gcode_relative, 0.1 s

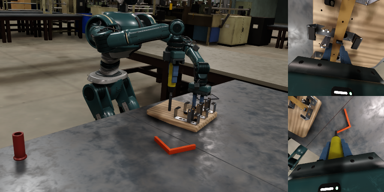R 541 -343 1051, 1 -1 -100, 71 -70 1, 33. L 550 -14 831, -1 -1 -100, -100 8 1, 26. Base. Camera 1007 -1362 1353, -48 81 -33, 85 52 5

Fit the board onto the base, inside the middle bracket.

T1 G91 G1 X0.0 Y0.0 Z0.0 A0.0 B0.0 C0.0 S0.1
T2 G91 G1 X0.0 Y0.0 Z-1.3 A0.0 B0.0 C0.0 S0.0
